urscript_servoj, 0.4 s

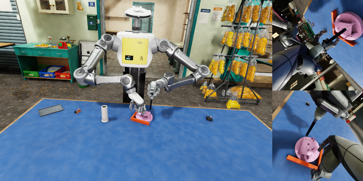R joints 51 30 -69 114 44 -70 29, 524 45 56, -7 -12 -99, 50 86 -14, 43, tips 12 10 131, 16 92 132, 7 47 80, -11 43 71. L joints 20 62 -58 129 -37 -24 -4, 547 144 198, 99 -8 -12, 10 99 13, 0, tips 19 -51 133, 17 -64 134, 7 -41 78, -10 -36 73. Torso joints 710. Base. Camera 1391 39 628, -90 -1 -43, -3 100 5
servoj([0.8913, 0.5165, -1.1992, 1.9874, 0.7670, -1.2293, 0.5109]) # right
rq_move(149) # right
set_thumb([0.012, 0.010, 0.131]) # right
set_index([0.016, 0.092, 0.132]) # right
set_middle([0.007, 0.047, 0.080]) # right
set_ring([-0.011, 0.043, 0.071]) # right
servoj([0.3498, 1.0820, -1.0039, 2.2507, -0.6489, -0.4168, -0.0665]) # left
rq_move(255) # left
set_thumb([0.019, -0.051, 0.133]) # left
set_index([0.017, -0.064, 0.134]) # left
set_middle([0.007, -0.041, 0.078]) # left
set_ring([-0.010, -0.036, 0.073]) # left
set_torso([0.710])
set_base([0.000, 0.000, 0.0000])

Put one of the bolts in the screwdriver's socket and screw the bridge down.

rq_move(148) # right
set_thumb([0.012, 0.010, 0.132]) # right
set_index([0.016, 0.091, 0.132]) # right
set_middle([0.007, 0.047, 0.079]) # right
servoj([0.3350, 1.0694, -0.9967, 2.2323, -0.6592, -0.4007, -0.0653]) # left
set_thumb([0.019, -0.053, 0.132]) # left
set_index([0.017, -0.062, 0.134]) # left
set_middle([0.007, -0.043, 0.075]) # left
set_ring([-0.011, -0.040, 0.066]) # left
set_base([0.000, 0.000, 0.0001])
